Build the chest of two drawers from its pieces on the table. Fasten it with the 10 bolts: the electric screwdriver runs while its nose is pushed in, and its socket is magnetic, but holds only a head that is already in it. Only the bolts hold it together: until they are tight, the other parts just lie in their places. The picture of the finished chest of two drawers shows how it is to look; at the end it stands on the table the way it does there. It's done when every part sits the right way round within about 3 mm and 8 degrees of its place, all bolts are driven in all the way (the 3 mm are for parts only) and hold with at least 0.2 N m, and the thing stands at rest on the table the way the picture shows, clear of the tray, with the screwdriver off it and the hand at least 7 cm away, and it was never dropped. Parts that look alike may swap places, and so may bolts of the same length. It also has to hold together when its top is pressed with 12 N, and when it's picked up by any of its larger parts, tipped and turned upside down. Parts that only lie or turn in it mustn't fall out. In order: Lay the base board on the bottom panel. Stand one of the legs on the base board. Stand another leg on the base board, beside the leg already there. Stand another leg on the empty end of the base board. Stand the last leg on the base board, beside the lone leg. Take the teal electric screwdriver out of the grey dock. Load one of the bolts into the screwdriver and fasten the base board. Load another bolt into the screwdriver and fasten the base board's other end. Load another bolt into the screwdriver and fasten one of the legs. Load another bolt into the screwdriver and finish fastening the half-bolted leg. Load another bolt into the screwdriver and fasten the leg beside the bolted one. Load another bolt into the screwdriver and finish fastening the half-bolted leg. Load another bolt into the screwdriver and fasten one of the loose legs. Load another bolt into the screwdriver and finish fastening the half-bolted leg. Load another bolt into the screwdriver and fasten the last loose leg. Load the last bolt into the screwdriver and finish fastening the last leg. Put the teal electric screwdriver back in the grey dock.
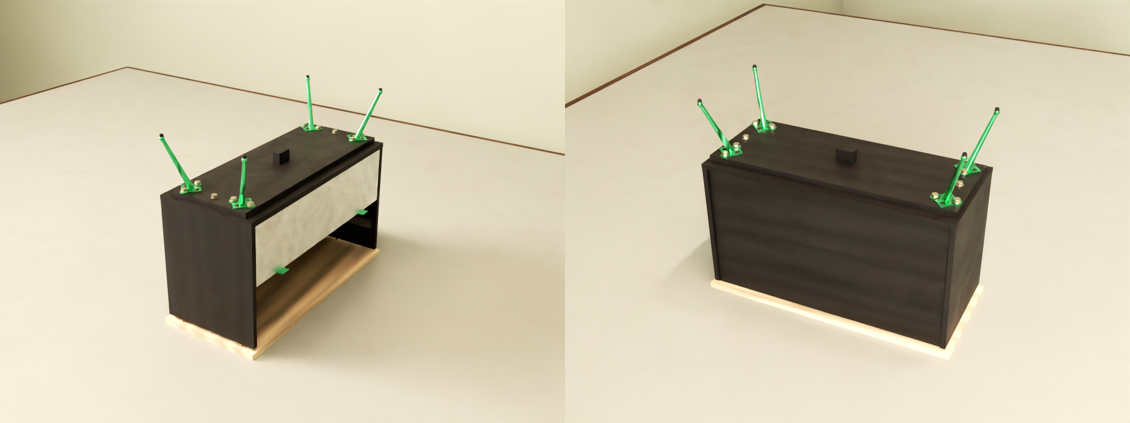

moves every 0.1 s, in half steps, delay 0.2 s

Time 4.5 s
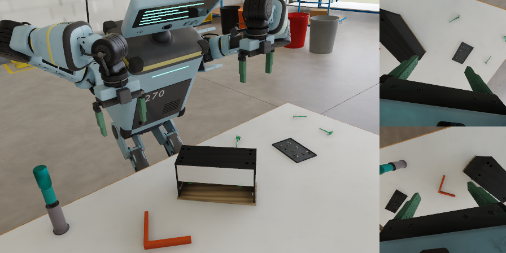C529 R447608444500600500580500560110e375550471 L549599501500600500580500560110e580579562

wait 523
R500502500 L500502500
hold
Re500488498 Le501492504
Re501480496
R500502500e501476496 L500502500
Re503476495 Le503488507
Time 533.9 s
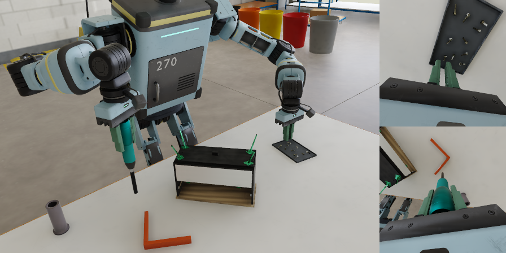C529 R453609419500600500451500413037e387570456 L588679527500600500414500448012e596611603

L500512500
L500510500
hold
L500502500
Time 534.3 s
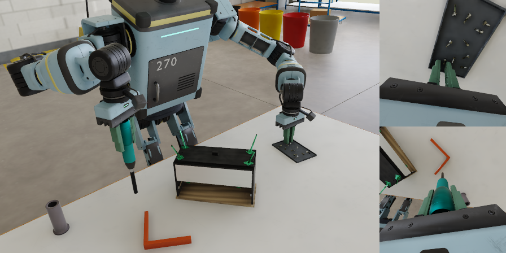C529 R453609419500600500451500413037e387570456 L589682527500600500414500449012e595612603

L500502500500500500488
hold
hold
hold
hold
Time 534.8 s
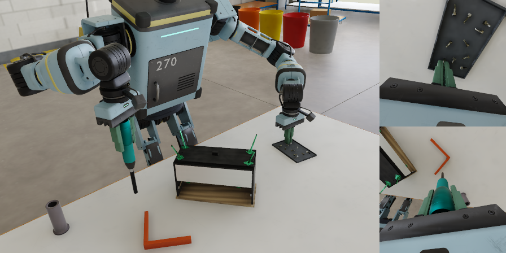C529 R452609419500600500451500413037e387570456 L588682527500600500414500449002e595612603

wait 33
R500488500 L500494502
R498474498 L500484502500502502500
R500452498 L493466492497510505500
R502436498 L483452482494520507500
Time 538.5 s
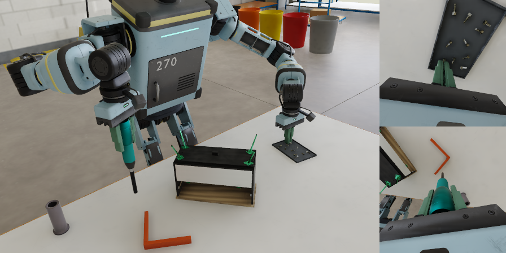C529 R452607419500600500451500413037e387569456 L588681527500600500414500449002e595612603

R505426503 L472444467487534512500
R510428512502500498500e515470497 L466440456482548517500
R522444521503500495500e513466499 L463438451480556518500
R539460529506500491500e515468497 L464436449476556515500
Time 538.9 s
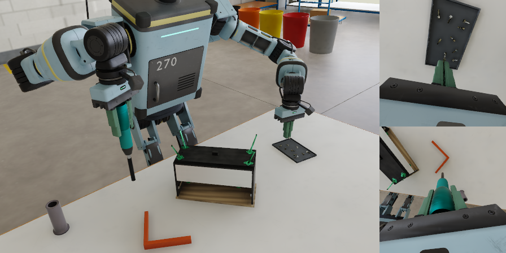C529 R453594419500600500451500413037e391564455 L584671522492600494406491468002e597608601

R554480534508500490500e520478494 L461438455472556515500
R566490537509500488500 L459432454468558514500
R569494541509500486500 L461430453467556511500
R566498543511500486500 L459436452465554509500
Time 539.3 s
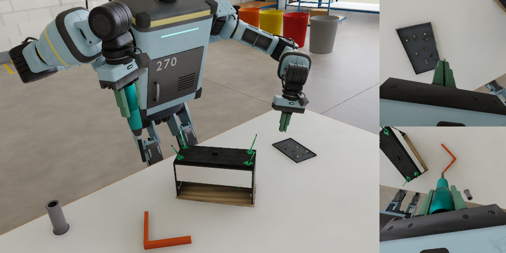C529 R462587426507600505451508413037e395560454 L576657512476595482403478513002e598606598

R565498542511500486500 L463436451463554509500
R568498543511500486500e528496494 L467436452462552506500
R570496548509500486500 L468440456460548504500
R567498549509500488500 L468444458460542504500
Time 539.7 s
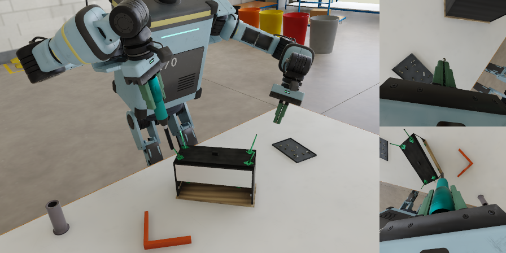C529 R477586435517598513453520414037e401560452 L567642501460587471419481556002e597605592

R566502547511500488500 L470460467471532502500
R566500543511498486500 L478470477480520500500
R567502541509498486500 L488484487488510499500
R568504543509500486500 L495496497496504501500
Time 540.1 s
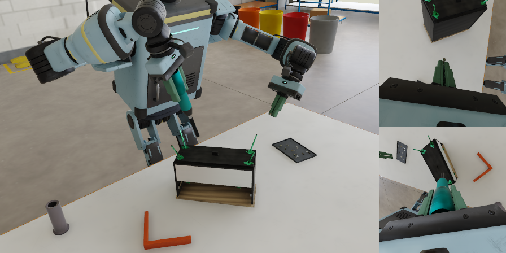C529 R492586445526594520455530416037e408561450 L561631493450578464439497579002e596605588

R568504547511500486500
R568506547511500486500
R566504545509500486500
R566504545509500486500
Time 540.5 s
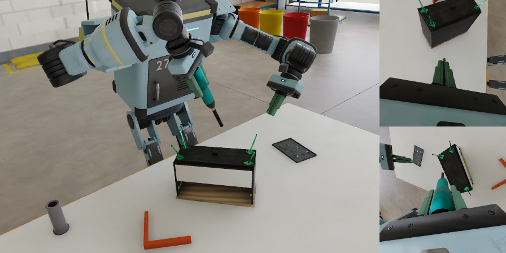C529 R507588455535589528459541419037e416564449 L560630492448577462441500581002e596605588

R570502548511500486500
R573504550511500486500
R570506548509500488500
R563512542508500490500
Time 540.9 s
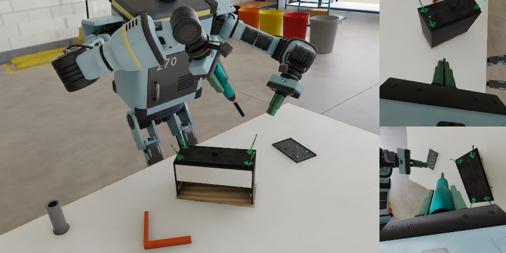C529 R522589465544583534464551422037e426567449 L560630492448577463441500581002e596605588

R549516531506500491500
R534522522
R520520512 L500498500
R511514506
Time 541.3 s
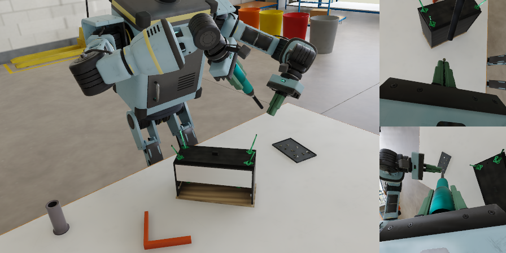C529 R535593473550578538468557425037e434571450 L560630492448577463441500581002e596605588

R503506503
R500502502
R500500500500500498500
hold
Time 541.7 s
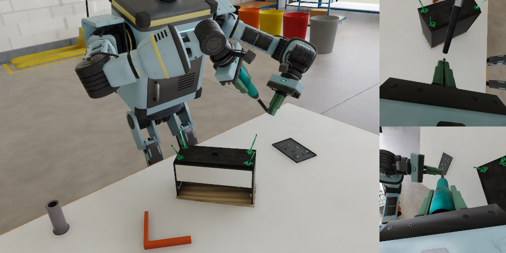C529 R537595475550578538468557425037e435572450 L560630492448577462441500581002e596605588

hold
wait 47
R500500502
R501502506
R504506509
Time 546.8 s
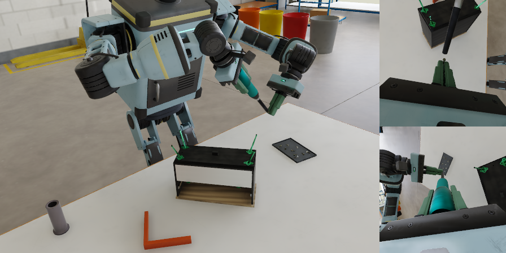C529 R537596475550578538468558425037e435572450 L560630492448577462441500581002e596605588

R504508509
R503508507
R503506505
R502504502498496498500
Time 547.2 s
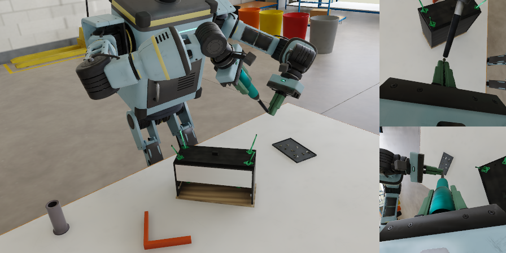C529 R538597476550578538468558425037e435573450 L560630492448577462441500581002e596605588

R502504502493488494500
R500504502488480489500
R500504500484474486500
R500502498483472486500
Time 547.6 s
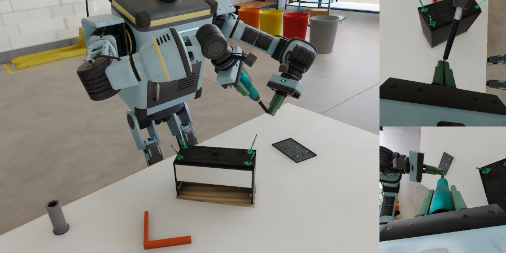C529 R538598477550578538474556421037e435574450 L560631492448577463441500581002e596605588

R505500497481472486500
R506498499481472486500
R505496503481472486500 L498496500
R503498505481470484500
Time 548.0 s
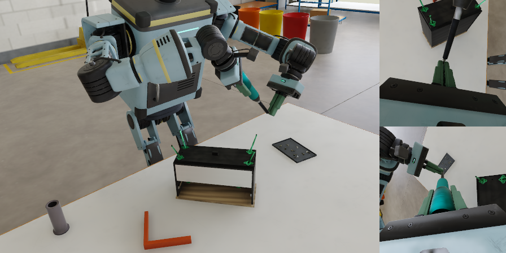C529 R538599476550578538497546411037e436575450 L560631492449577463441500581002e596605588

R499502504479466483500
R498504502476462480500
R498504500472458480500
R500502498472456480500
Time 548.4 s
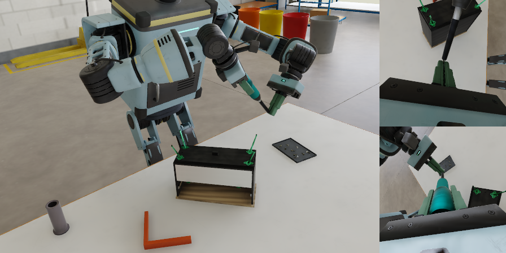C529 R539598477551577538524530408037e436576450 L560630492448577463441500581002e596605588

R500502498470454477500
R500502498468454477500
R500500498468454477500e502498500
R500500500470454479500
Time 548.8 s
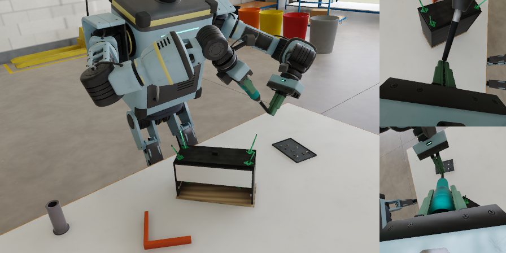C529 R539599476551577538557503418037e437579451 L560630492448577463441500581002e596605588

R502500500468454479500
R502500500468454477500
R502500498468452477500
R502498498466450476500
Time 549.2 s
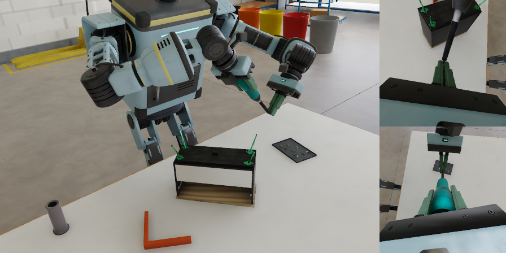C529 R539599476551577538579475445037e437579451 L560630492448577463441500581002e596605588

R502498500467450474500
R502498502474460480500
R502500502486480489500
hold
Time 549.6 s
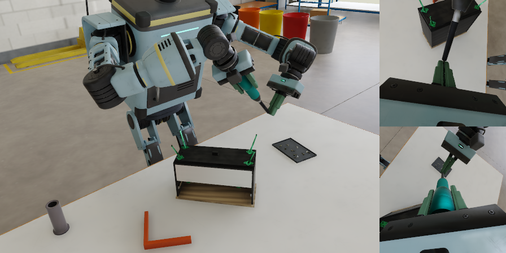C529 R539599476551577538586451485037e438580451 L560630492448577463441500581001e596605588

R500500500
hold
hold
hold
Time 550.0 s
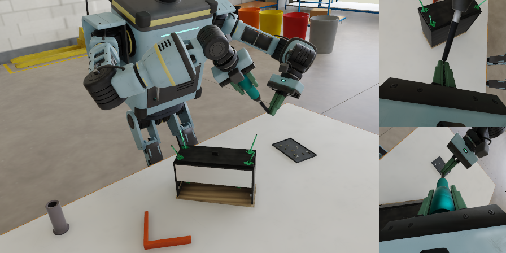C529 R539599476551577538585448491037e438580451 L560630492448577463441500581002e596605588

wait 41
L500500500500500500515
L500500500500500500510
hold
hold
hold
hold
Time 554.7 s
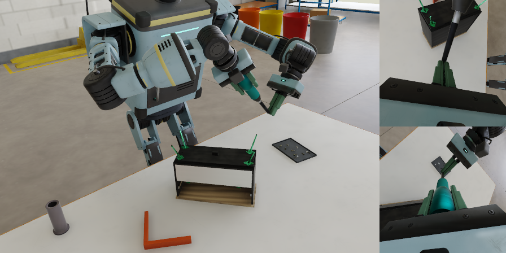C529 R539599476551577538585448491037e438581451 L560630492448577463441500581003e596605588

hold
R497492497 L503498503500502500500
R491486494 L507494504498504498500
R478478489497500503500 L519498508496510491500
R464472486494500507500 L527508510494520482500
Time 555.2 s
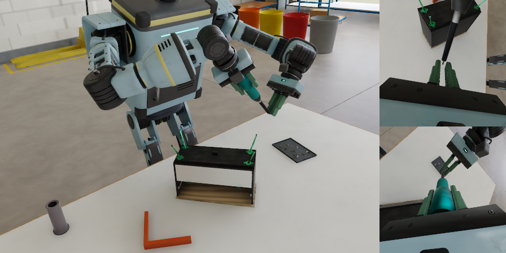C529 R539598476551577538585448491037e438580451 L560630492448577463442500581012e596605588

R450470483492500510500 L534528511489532473500
R440474485489500514500 L539548510485544466500
R433480488486500519500 L539558508486554462500
R429480489485500521500 L539558508488558461500
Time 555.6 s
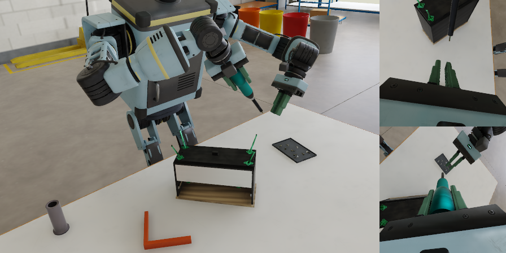C529 R530593472546582534588454493037e432574450 L567634494454582467459514590012e597604588

R429482489485500521500 L541558509488560461500
R431484489483500521500 L543558509490562463500
R431488489483500521500e471466500 L541558507493562466500
R429488489483500521500 L542560505495562466500
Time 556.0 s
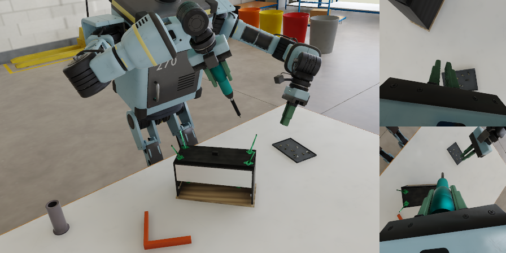C529 R515589470532592523594467498037e426568449 L576647496466591476507528596012e596603586

R429492487485500521500 L541560507498564469500
R432494485485500521500 L541556509500566469500
R435498486483500521500e471468504 L543558509502566472500
R435500488483500521500e463454509 L545560512503566474500
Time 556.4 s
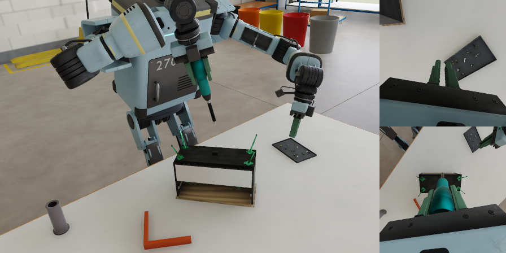C529 R500587467517598512598483501037e419562449 L585659498480597487557522579012e595603582

R443510490486500517500e463462509 L541558511507564477500
R455518492489500514500 L538548506507558479500e489498475
R471538494 L527542506507544485500
R489542496497500503500 L521518496504530491500
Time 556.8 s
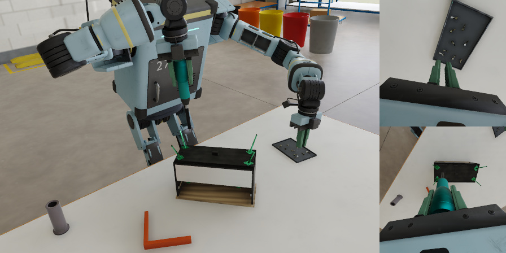C529 R487589465503600500600497502037e412556451 L594672500494600497590507543012e593605577

R498548498 L508518502503516495500
R500538498
R500524500
R498514502
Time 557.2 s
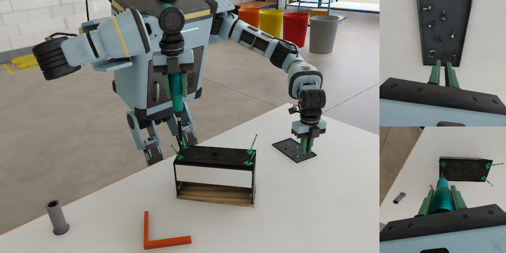C529 R484598464500600498600500502037e410560450 L597677500500600500597500525012e592604575

R500504500
R500502500
hold
hold
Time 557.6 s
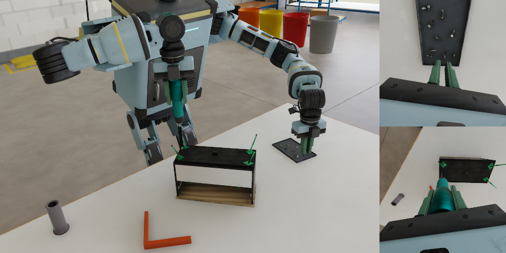C529 R484602464500600498600500502037e410561450 L597677500500600500597500525012e592604575

hold
hold
hold
hold
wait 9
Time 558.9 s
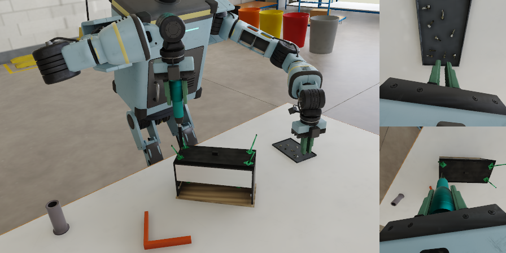C529 R484602464500600498600500502037e410561450 L597677500500600500597500525012e592604575

hold
hold
hold
hold
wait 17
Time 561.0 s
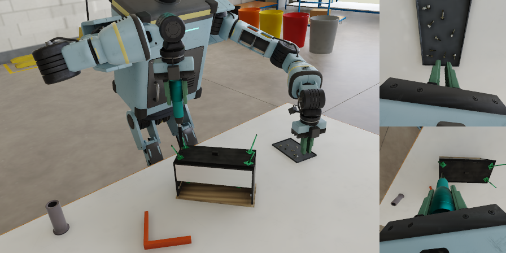C529 R484602464500600498600500502037e410561450 L597677500500600500597500525012e592604575

hold
hold
hold
hold
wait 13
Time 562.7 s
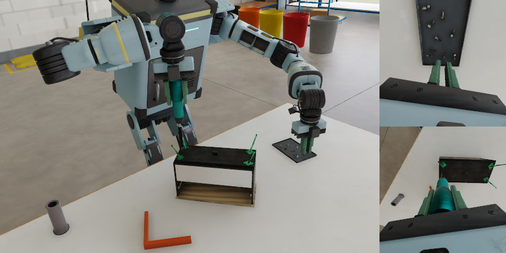C529 R484602464500600498600500502037e410561450 L597677500500600500597500525012e592604575

hold
hold
hold
hold
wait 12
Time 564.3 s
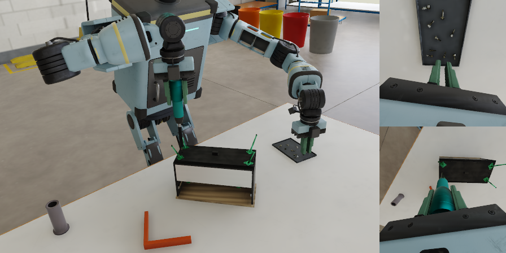C529 R484602464500600498600500502037e410561450 L597677500500600500597500525012e592604575

hold
hold
hold
hold
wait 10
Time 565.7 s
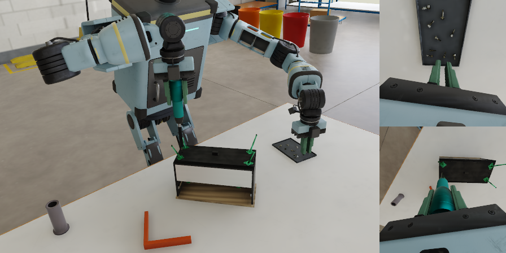C529 R484602464500600498600500502037e410561450 L597677500500600500597500525012e592604575

hold
hold
hold
hold
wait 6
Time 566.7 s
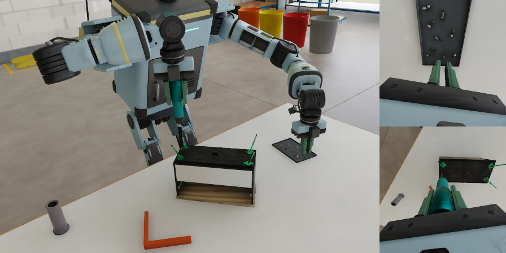C529 R484602464500600498600500502037e410561450 L597677500500600500597500525012e592604575

R500500502 L500500502500494500497
R499508504 L499500504500484500500
R499514504 L499500504500468500500
R500514502 L497500505500450500500
R500508502 L497498505500436500500
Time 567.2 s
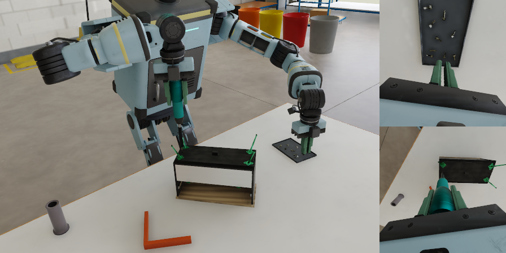C529 R484603464500600498600500502037e410562450 L597677500500600500594500534008e592605575

R499504504 L499498506500428500500
R501500506 L499498506500424500500
L498500508500422500500
L498500510500422500500
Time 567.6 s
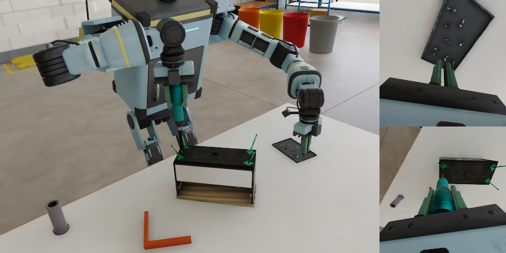C529 R484605465500600498600500502037e410562450 L597677502500600500567499574008e592606577

R498498498 L500500508498424500500
R497498493 L500500508498424500500
R495498493502500500500 L500500508500422502500
L500500508500422502500
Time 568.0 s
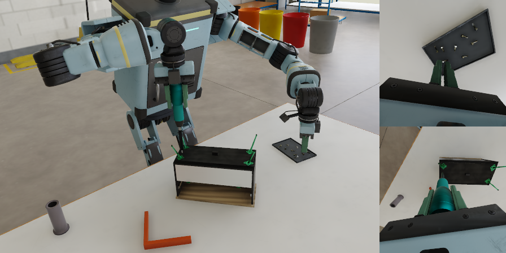C529 R484605465500600498600500502037e409563450 L597677503501600500515500599008e592608579

R502498500 L498500510500424500500
R505498503 L498500510500424500500
R507496504 L499500506500424500500
R503496503 L498502508500424500500e492518509
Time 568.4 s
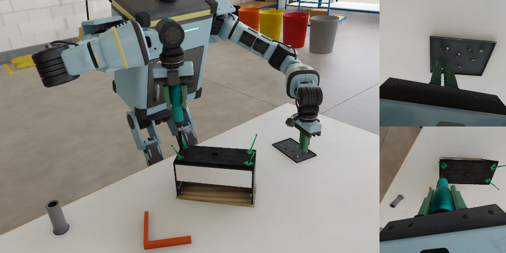C529 R484605464500600499600500502037e410563450 L596676505500600500459500591008e592610582

R498498502 L496500507500422500500
R493498503 L498498510500422500500
R491498502 L498498508500424500500
L498500508500426500500
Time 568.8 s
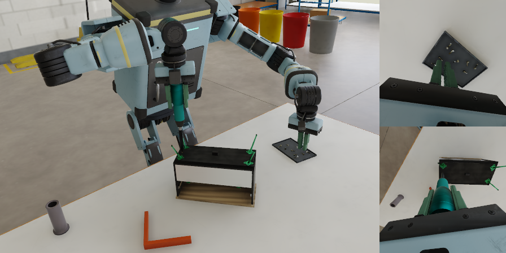C529 R484605465500600498600500502037e409562450 L596677507500600500415500553008e590613584

R500498498 L499500506500430500500
R505500497 L499500506500442500500
R507500495 L499500504500460500500
R504498499 L500500502500478500500
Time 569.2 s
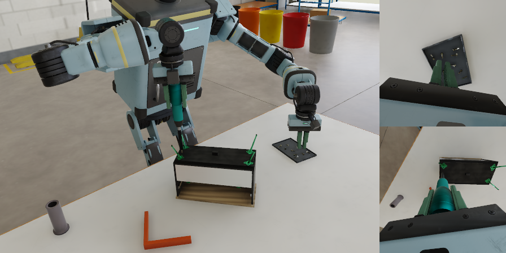C529 R484605464501600498600500502037e409563450 L596676508500600500400500502008e589616585

R501496504 L500500500500490500500
R499498506
R496498507
hold
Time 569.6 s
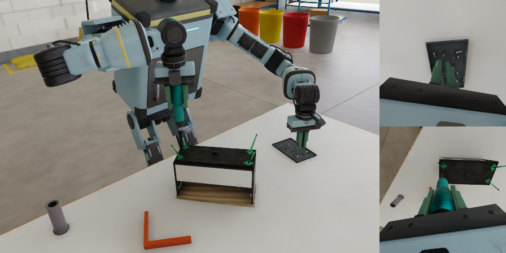C529 R484605465500600498600501502037e410563450 L596676509500600500401500487008e589616586

R498498502
R500500500
R500500498
hold
